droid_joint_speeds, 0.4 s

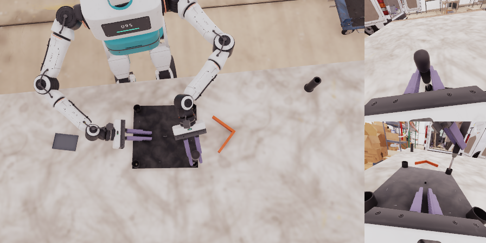R joints 64 37 -76 75 -42 43 -78, 576 -11 28, 17 92 -36, 98 -18 0, 17. L joints 93 30 -90 79 -137 59 -115, 756 173 164, 84 2 -54, 3 -100 1, 29. Torso joints 216. Base. Camera 902 91 1375, -26 5 -96, 20 98 -1

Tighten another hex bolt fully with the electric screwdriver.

[0.00, 0.00, 0.00, 0.00, 0.00, 0.00, 0.00, 0.87, -0.01, -0.01, 0.00, -0.01, -0.01, -0.01, 0.00, 1.00, 0.000, 0.000, 0.000, 0.000]
